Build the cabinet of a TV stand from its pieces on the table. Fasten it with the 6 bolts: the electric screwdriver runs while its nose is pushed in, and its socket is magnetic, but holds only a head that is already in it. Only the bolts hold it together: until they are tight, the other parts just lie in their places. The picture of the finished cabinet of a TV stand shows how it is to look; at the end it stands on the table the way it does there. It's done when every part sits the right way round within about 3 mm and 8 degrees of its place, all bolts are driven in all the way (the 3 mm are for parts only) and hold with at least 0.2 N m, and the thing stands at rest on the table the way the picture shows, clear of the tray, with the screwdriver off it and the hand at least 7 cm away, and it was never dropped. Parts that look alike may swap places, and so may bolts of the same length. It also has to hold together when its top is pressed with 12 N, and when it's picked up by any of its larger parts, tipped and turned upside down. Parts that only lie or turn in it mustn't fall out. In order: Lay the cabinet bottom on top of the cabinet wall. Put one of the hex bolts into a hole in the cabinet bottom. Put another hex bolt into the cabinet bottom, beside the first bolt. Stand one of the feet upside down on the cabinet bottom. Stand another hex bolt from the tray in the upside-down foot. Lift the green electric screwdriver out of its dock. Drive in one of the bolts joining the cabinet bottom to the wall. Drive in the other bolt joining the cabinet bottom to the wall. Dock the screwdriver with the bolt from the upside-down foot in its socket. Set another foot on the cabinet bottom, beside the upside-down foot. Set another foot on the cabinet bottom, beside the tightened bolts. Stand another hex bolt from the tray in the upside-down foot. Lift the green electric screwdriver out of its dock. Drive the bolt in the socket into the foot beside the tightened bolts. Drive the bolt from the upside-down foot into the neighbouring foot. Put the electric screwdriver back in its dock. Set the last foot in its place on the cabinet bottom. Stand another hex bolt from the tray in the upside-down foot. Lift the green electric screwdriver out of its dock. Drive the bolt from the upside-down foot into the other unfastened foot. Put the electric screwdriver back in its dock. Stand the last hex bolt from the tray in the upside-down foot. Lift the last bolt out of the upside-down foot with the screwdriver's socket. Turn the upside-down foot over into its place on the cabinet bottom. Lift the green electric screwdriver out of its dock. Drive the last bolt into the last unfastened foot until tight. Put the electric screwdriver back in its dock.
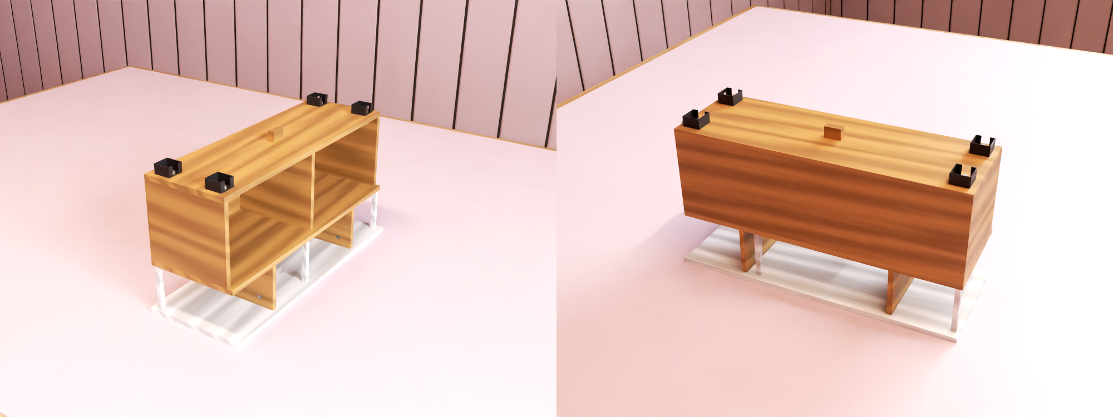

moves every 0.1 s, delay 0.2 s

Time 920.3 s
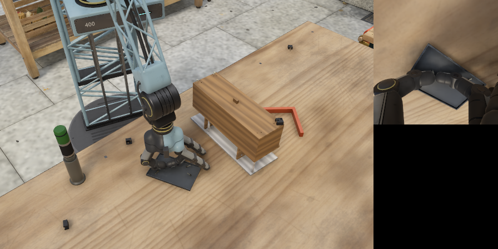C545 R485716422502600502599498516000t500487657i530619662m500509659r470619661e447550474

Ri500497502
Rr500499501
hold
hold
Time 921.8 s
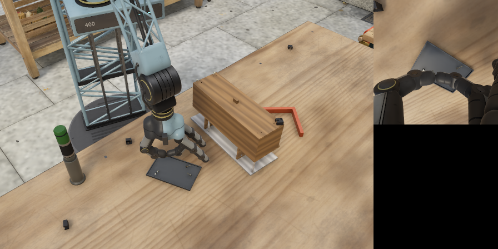C545 R487699423502600501600498505000t500487657i530613666m500509660r470614666e445540482

R513459502500522500500
R517461503500523500500
R522464504500523500500
R529470505501522500500
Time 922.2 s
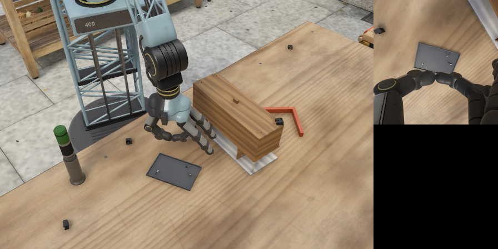C545 R492682424502600500596498474000t500487657i530613666m500509660r470614666e448530493

R535476506501522500500
R538483506500522500500
R541488508500522500500
R541494509500522500500
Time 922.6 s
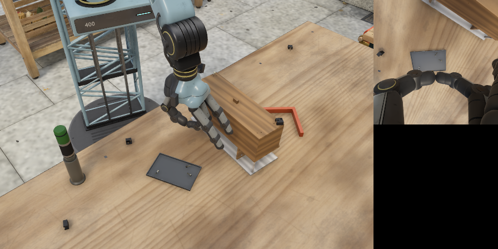C545 R504673426502600500585498448000t500487657i530613666m500509660r470614666e454528499

R541498509500522500500
R542500509499522499500
R543501509499522499500
R542503507499519500500
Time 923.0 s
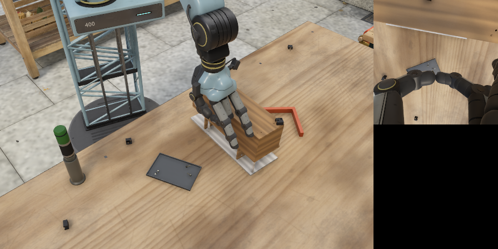C545 R523670429502600498561497421000t500487657i530613666m500509660r470614666e468530505

R541504506500514500500
R533507505500508500500
R522508504
R511509502500501499500
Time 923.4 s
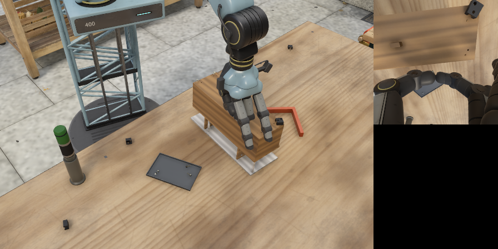C545 R539672432501600498543497410000t500487657i530613666m500509660r470614666e479536507

R504508500
R500506499
hold
hold
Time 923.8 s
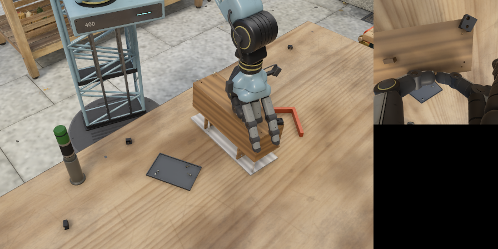C545 R542675432502600498542497409000t500487657i530613666m500509660r470614666e481538506

hold
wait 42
R500500501499501500500
R500500500499505500500
R500500500500509500500
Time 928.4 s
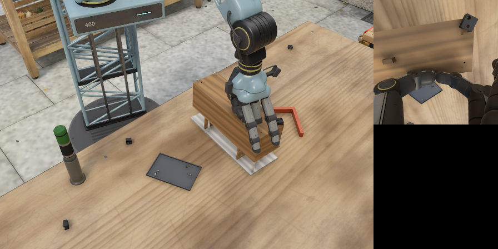C545 R542675432502600497542497409000t500487657i530613666m500509660r470614666e481538506

R500501499500512500500
R500501500500512500500
R500501500500512500500
R500501500500512500500
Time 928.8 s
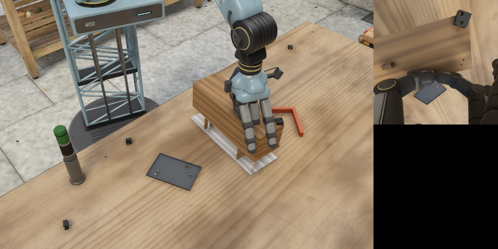C545 R542676432502600497528497404000t500487657i530613666m500509660r470614666e483538508

R500502500
hold
hold
R500500499500501500500m500499500
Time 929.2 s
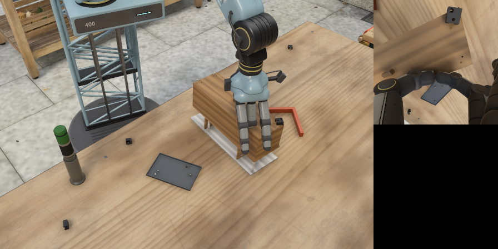C545 R542676432501600497517497402000t500487657i530613666m500509660r470614666e485539509

R500500500t500501500
Rt500499500m500501500
hold
Rt500498500m500502500
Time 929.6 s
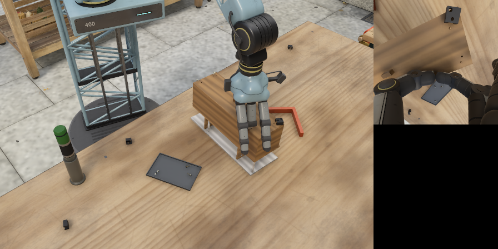C545 R542676432501600497516497401000t500487658i530613666m500510660r470614666e485539509

Rt500497500i500502499m500503500r500502499
Rt500497500i500506495m500504500r500506495
Ri500508494r500508494
Ri500508493r500507494
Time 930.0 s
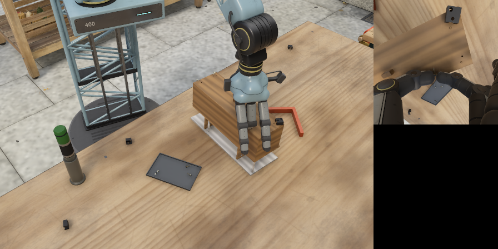C545 R542676432501600497516497401005t500484658i530615665m500512660r470616664e485539509

Ri500506495r500506495
Ri500504497
Rr500504496
Ri500501499
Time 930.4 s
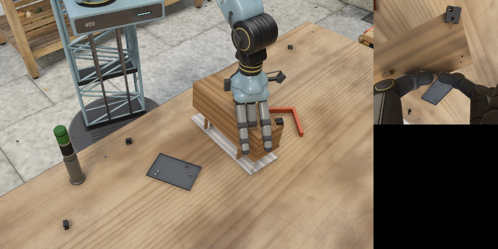C545 R542676432501600497516497401007t500483657i530624658m500514660r470622660e485539509

hold
Rr500504496
Ri500504497r500503497
hold
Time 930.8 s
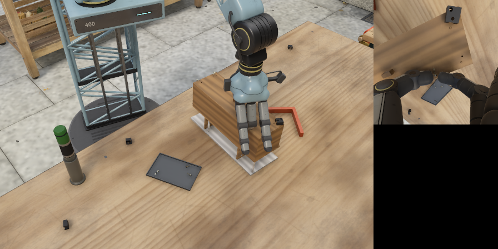C545 R542676432501600497516497401007t500483657i530621660m500514660r470621660e485539509

Ri500504496
R499498500501498497500i500501499
R499496499503497494500r500503497
R497496498506495488500e477494485
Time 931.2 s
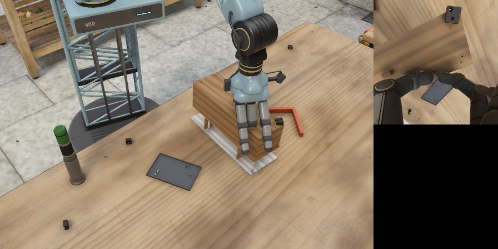C545 R542676432502600497516497401007t500483657i530625656m500514660r470621661e485539509

R497498499509493482500e471495479
R496499499510491478500r500503497e468498474
R495499498511491476500e469503471
R496500498512490475500r500503497e473509469
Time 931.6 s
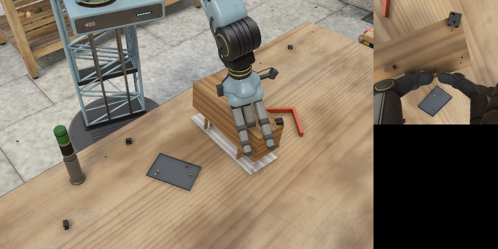C545 R542675432523597508527502404007t500483657i530625657m500514660r470619662e474536501

R496501498512490474500r500503497e478516467
R497500497512490474500r500503497e477522462
R497500497512490474500r500503497
R497501497512490475500
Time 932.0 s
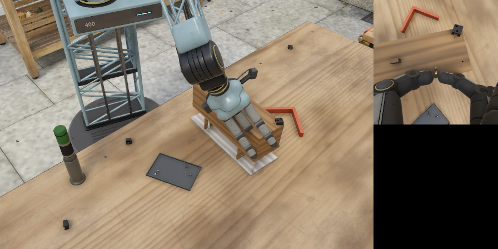C545 R541675432548584525540505408008t500483657i530625657m500514660r470617663e467539492

R496502497512491475500r500505496
R498501498512491477500e475541460
R498500498510492480500
R499501499508494484500r500505496
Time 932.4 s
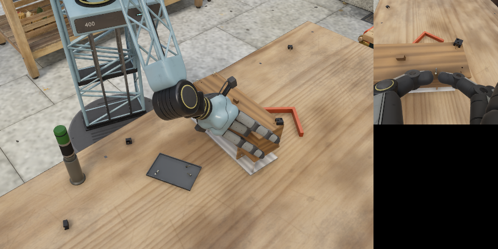C545 R540674431569556546555502416008t500483657i530625657m500514660r470618663e452555472

R499502501505497489500r500505496
R500502501503499494500
hold
hold
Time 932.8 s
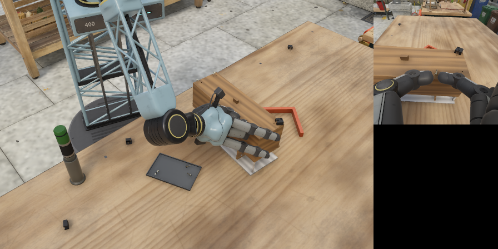C545 R540675431574541554560499420008t500483657i530625657m500514660r470623659e449564466

hold
hold
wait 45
R500500501500501501500
R501500501499504503500
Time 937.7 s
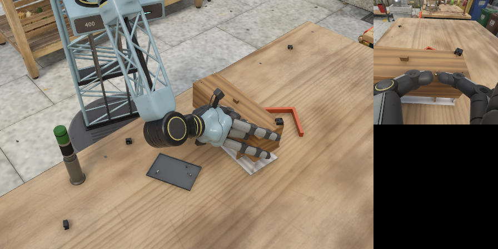C545 R540674431574540554559499420008t500483657i530625657m500514660r470625657e448565465

R502500502497508504500
R502499502496510505500
R501500502497509505500
R502501501498505503500
